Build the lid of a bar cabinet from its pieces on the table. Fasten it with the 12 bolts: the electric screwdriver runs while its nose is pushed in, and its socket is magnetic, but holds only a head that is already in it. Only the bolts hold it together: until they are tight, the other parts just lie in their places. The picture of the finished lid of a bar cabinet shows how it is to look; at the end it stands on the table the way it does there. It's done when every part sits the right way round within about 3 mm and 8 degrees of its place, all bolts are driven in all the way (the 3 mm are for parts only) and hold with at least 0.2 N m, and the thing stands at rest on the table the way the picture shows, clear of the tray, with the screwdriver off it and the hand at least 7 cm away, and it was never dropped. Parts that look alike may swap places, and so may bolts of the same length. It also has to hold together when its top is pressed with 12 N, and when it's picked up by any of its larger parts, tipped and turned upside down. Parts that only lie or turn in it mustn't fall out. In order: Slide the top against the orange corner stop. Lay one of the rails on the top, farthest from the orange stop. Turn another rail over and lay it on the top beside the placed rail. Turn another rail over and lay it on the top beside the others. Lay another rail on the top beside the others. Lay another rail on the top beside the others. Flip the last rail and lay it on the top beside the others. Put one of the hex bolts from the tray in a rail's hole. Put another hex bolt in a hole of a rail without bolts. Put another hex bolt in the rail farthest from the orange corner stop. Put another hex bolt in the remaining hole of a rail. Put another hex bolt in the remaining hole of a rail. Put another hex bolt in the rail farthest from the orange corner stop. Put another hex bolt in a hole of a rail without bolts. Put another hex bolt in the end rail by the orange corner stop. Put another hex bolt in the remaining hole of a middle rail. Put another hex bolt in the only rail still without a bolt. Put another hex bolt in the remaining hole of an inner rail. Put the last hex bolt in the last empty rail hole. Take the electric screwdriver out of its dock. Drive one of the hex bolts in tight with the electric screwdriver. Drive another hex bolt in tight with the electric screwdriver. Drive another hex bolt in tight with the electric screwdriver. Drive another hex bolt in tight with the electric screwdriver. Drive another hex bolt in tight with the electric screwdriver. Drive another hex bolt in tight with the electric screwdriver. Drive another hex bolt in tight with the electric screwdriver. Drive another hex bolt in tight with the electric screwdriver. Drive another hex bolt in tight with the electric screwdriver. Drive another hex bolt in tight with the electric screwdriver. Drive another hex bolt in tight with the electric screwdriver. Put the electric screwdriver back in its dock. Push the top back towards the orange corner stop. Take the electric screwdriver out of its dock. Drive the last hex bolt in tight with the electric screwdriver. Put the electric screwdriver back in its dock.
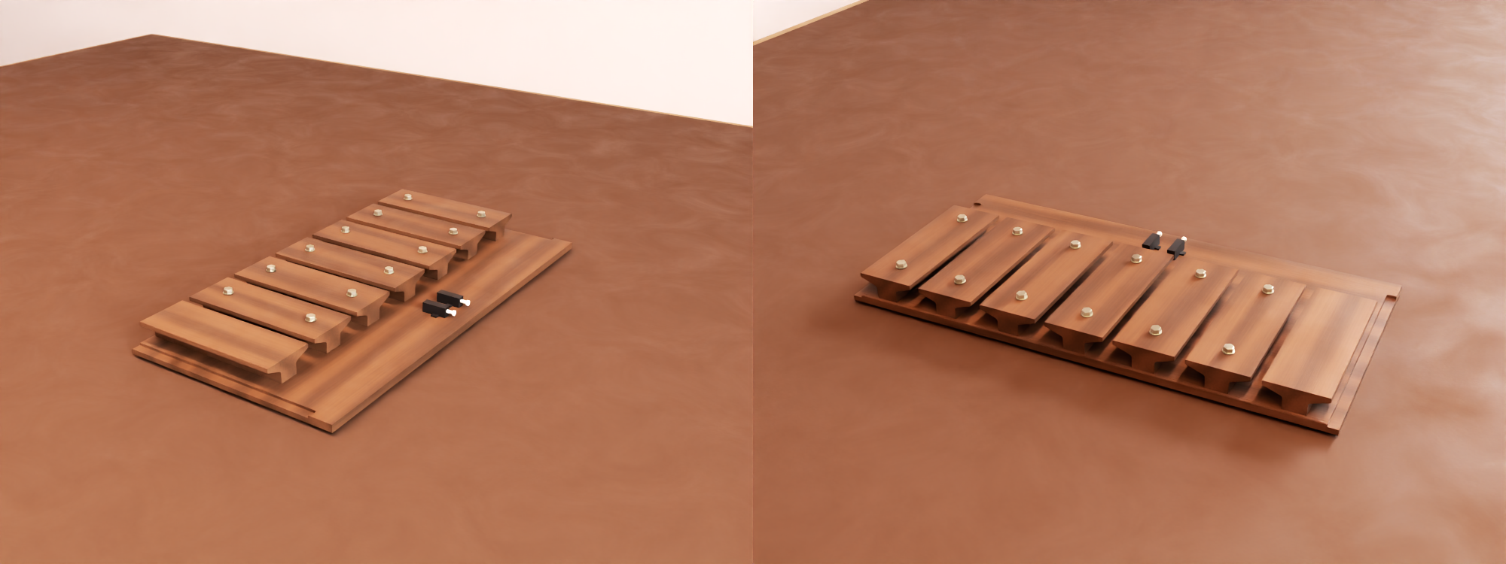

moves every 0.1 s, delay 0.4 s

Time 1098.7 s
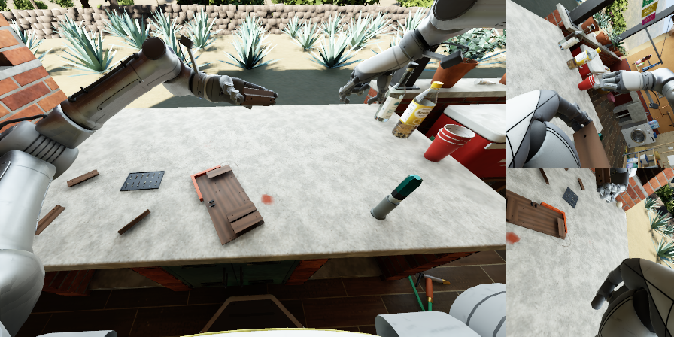C546 R579557377516596525405508530030t514519622i516583624m507547580r489544571e633503281 L501542354569498427432465436099t509507633i526392636m508393636r489454560e385556315

R510499498504518499500 Lt494486502
R510499498504518499500 Lt494486502
R511499498504518498500 Lt494486502
R510499499504516498500 Lt494486502
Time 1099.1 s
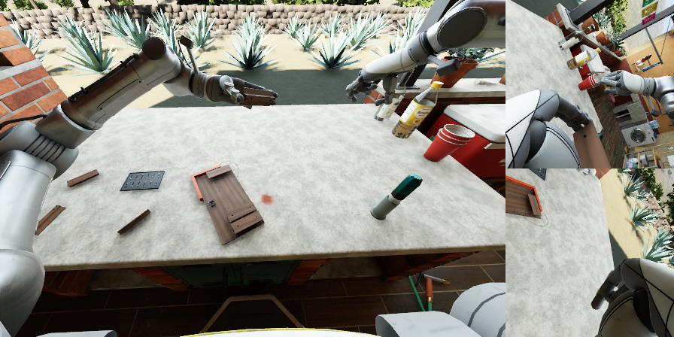C546 R585556376522594525417505555030t514519622i516583624m507547580r489544571e637504275 L501542354569498427432465436098t509506634i526391636m508393636r489454560e385556315

R507499499503514499500 Lt494486501
R506499499503512499500 Lt494486501
R505499499503511498500 Lt494486501
R504499499502509498500 Lt494486502
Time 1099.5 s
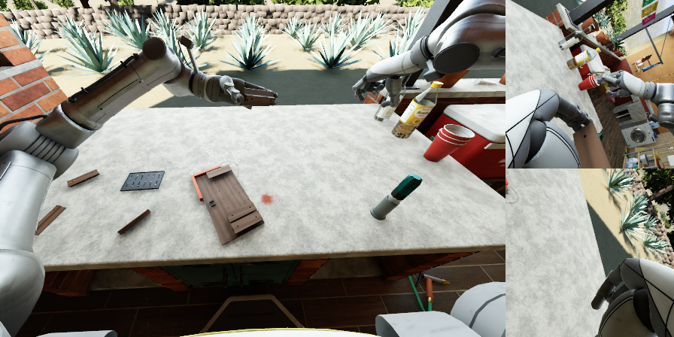C546 R590556376530593523435503576030t514519622i516583624m507547580r489544571e638505272 L501542354569499427432465436099t509507634i526392636m508393636r489454560e385556315

Lt495486502
Lt495486502
Lt495486502
Lt495486502
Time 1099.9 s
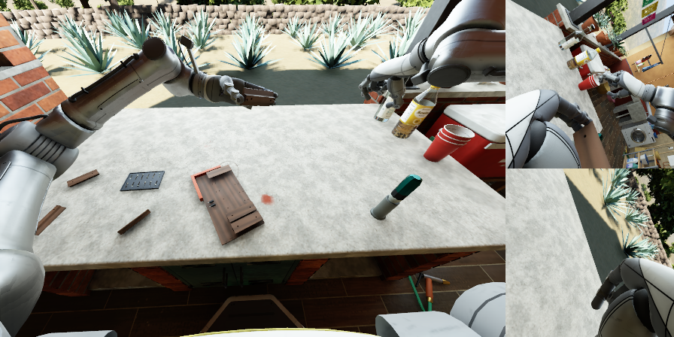C546 R593556376535591521450500586030t514519622i516583624m507547580r489544571e639506271 L501542354569498427432465436098t509506634i526391636m508393636r489454560e385556315

Lt495486502
Lt495486501
Lt495486501
Lt495486501
Lt495486502
Lt495486502
Lt495486502
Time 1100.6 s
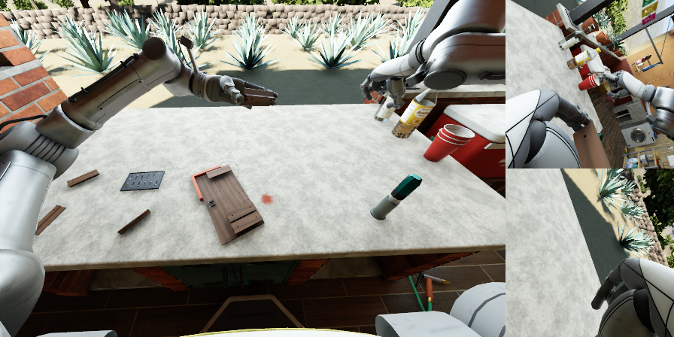C546 R594556376538591519455500589030t514519622i516583624m507547580r489544571e638506272 L501542354569499427432465436099t509506634i526391636m508392636r489454560e385556315

Lt495486502
Lt495486502
Lt495486502
Lt495486502
Lt495486501
Lt495486501
Lt495486502
Lt495486502
Lt495486502
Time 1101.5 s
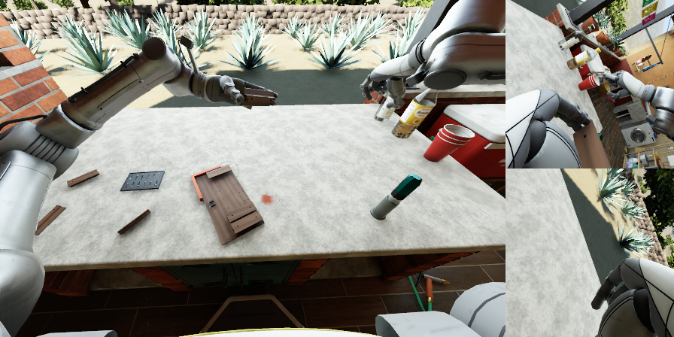C546 R594556376538591519455500589030t514519622i516583624m507547580r489544571e638506272 L501542354569498427432465436099t509507634i526391636m508392636r489454560e385556315

Lt495486502
Lt495486502
Lt495486502
Lt495486502
Lt495486501
Lt495486501
Lt495487502
Lt495487502
Lt495486502
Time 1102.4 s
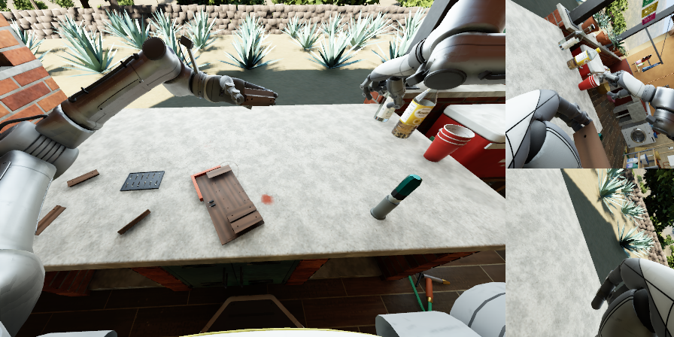C546 R594556376538591519455500589030t514519622i516583624m507547580r489544571e638506272 L501542354569498427432465436099t509507634i526392636m508392636r489454560e385556315

Lt496486502m499508501
Lt496486502
Lt496486502
Lt496487501m500509500
Lt495487501
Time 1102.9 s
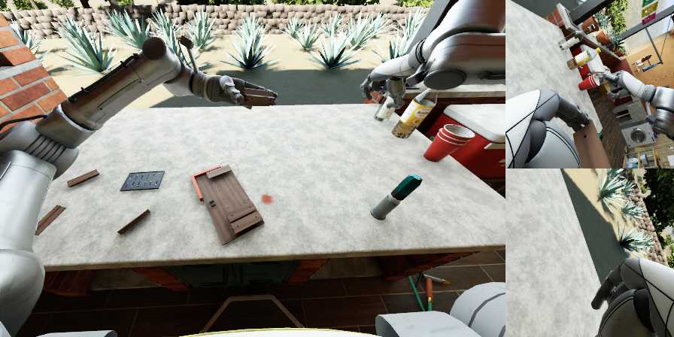C546 R594556376538591519455500589030t514519622i516583624m507547580r489544571e638506272 L501542354569498427432465436099t509507634i526392636m508393636r489454560e385556315

Lt495487502
Lt496486502
Lt496486502
Lt496486502
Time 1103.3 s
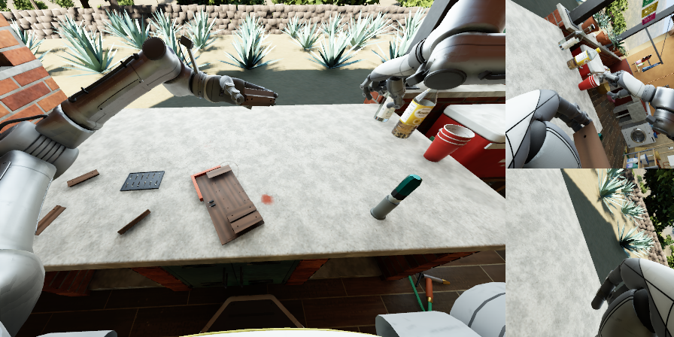C546 R594556376538591519455500589030t514519622i516583624m507547580r489544571e638506272 L501542354569499427432465436099t509506634i526391636m507392636r489454560e385556315

Lt496486502
Lt496486502
Lt496486502
Lt496486502
Lt496486502
Lt496486502
Lt496486502
Lt496486502
Lt496486502
Lt496486502
Lt496486502
Lt496486502
Lt496486502
Lt496486502
Lt496486502
Lt496486502
Lt496486502
Lt496486502
Lt496486502
Lt496486502
Lt496486501
Lt496486501
Lt496487502
Lt496487502
Lt496486502
Lt496486502
Lt496486502
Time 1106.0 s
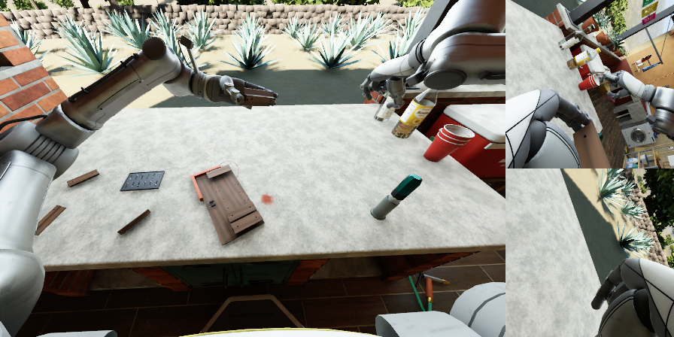C546 R594556376538591519455500589030t514519622i516583624m507547580r489544571e638506272 L501542354569499427432465436098t509506634i526392636m507393636r489454560e385556315

Lt496486502
Lt496486502
Lt496486502
Lt496486502
Lt496486502
Lt496486502
Lt496486502
Lt496486502
Lt496486502
Lt496486502
Lt496486502
Lt496486502
Lt496486502
Lt496486502
Lt496486502
Lt496486502
Lt496486502
Lt496486502
Lt496486502
Lt496486502
Lt496487502
Lt496487502
Lt496486502
Lt496486502
Lt496486502
Lt496486502
Lt496486502
Lt496486502
Lt496486502
Lt496486502
Lt496486502
Lt496486502
Lt496486502
Lt496486502
Lt496486502
Lt496486502
Lt496486502
Lt496487502
Lt496487501
Lt496486502
Lt496487502
Lt496487502
Lt496486502
Lt496486502
Lt496486502
Lt496487502
Lt496487502
Lt496487502
Lt496486502
Lt496486502
Lt496487502
Lt496487501
Lt496487502
Lt496487502
Lt496486502
Lt496486502
Lt496487502
Lt496487501
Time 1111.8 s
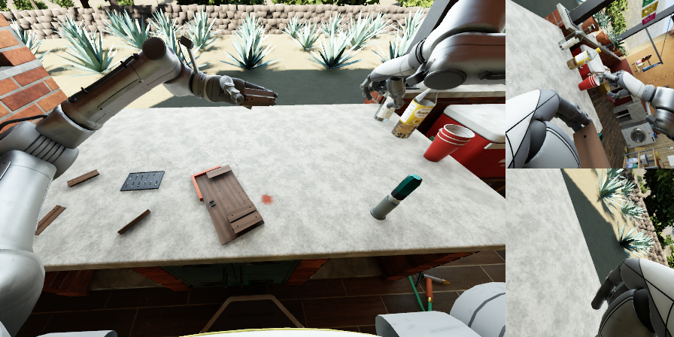C546 R594556376538591519455500589030t514519622i516583624m507547580r489544571e638506272 L501542354569498427432465436099t509507634i526392636m507393636r489454560e385556315

Lt496487502
Lt496487502
Lt496487502
Lt496486502
Lt496487502
Lt496487502
Lt496487502
Lt496486502
Lt496487502
Lt496487502
Lt496487502
Lt496487502
Lt496487502
Lt496487502
L499500498t496487502
L498504497503501501500t496487502
L496508495507502503500t496487502
L495512494510503505500t496487502
L494515494512504506500t496487502
L494519493514505507500t496487502
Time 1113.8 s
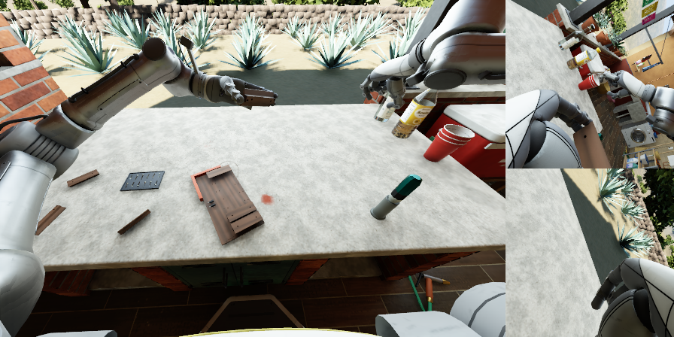C546 R594556376538591519455500589030t514519622i516583624m507547580r489544571e638506272 L501542354569499427432465436099t509507634i526392636m507393636r489454560e385556315

L494522492516505507500t496487502e498496499
L493523492517505508500t496487502
L493523491517506508500t496487502
L493524491517506508500t496487502
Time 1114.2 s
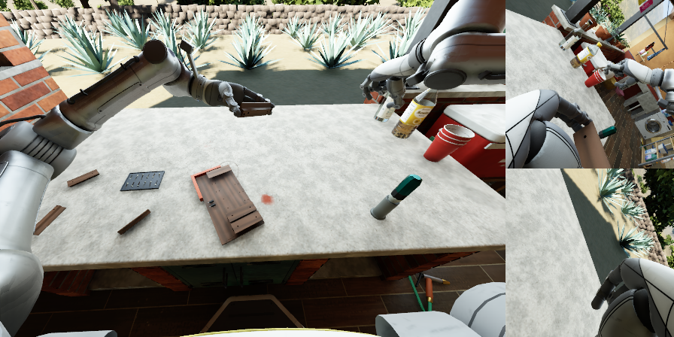C546 R594556376538591519455500589030t514519622i516583624m507547580r489544571e638506272 L499549352564516425431470434099t509507634i526392636m507393636r489454560e384556315

L492525490517505508500t496487502
L493524490517505508500t496487502
L494525489517505508500t496487502
L494526491516505508500t496487502
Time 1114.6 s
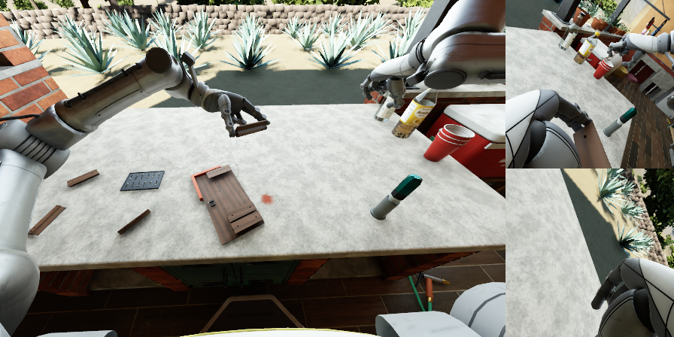C546 R594556376538591519455500589030t514519622i516583624m507547580r489544571e638506272 L496561348555541427428478434099t509507634i526392636m507393636r489454560e382554314

L493527492516505508500t496487502
L493527491517506508500t496487502e494498496
Re498497501 L493527489517506508500t496487502
L493526489517505508500t496487502
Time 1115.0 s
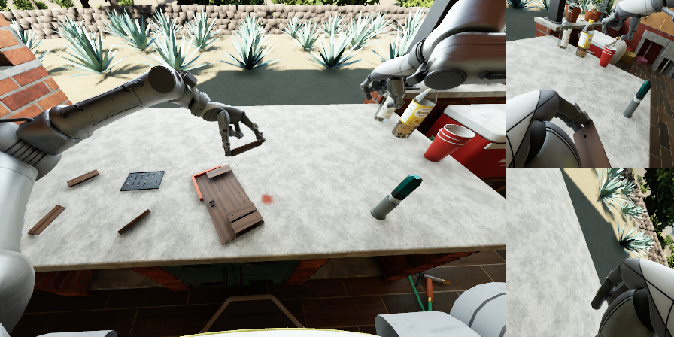C546 R594556376538591519455500589030t514519622i516583624m507547580r489544571e638506272 L493574345543565437425486435099t509507634i526392636m507393636r489454560e379553312

L493527490517505508500t496487502
L494531489516505508500t496487502
L494531490516505508500t497487502
L494531490517505507500t497487502
